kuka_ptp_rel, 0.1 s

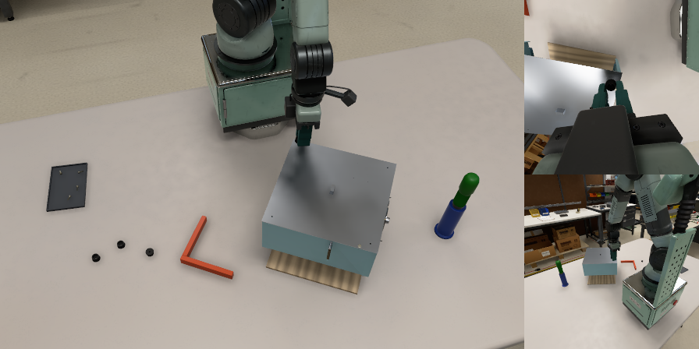R joints -35 18 -28 137 16 29 96, 314 24 229, 0 0 -100, -98 21 0, 18. Camera 1046 -285 1085, -60 17 -78, 27 96 0

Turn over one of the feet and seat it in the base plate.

PTP_REL {A1 0.49, A2 0.66, A3 0.57, A4 0.19, A5 0.81, A6 -0.80, A7 -0.71}
GRIP(15.5)
